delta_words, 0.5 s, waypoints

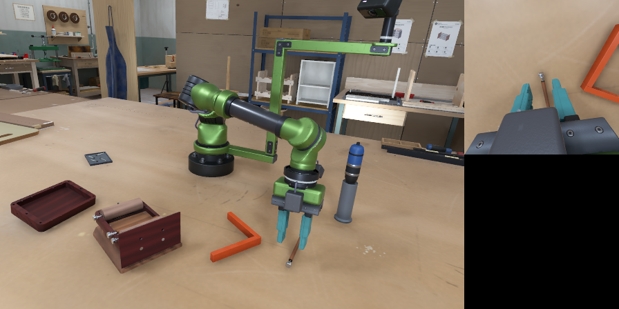R 145 382 541, -3 99 -10, -90 2 44, 35. Camera 450, 2 35 94, 100 -5 0

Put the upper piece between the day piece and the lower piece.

R left 7 up 5 near 15 tipaway 5 tipright 2
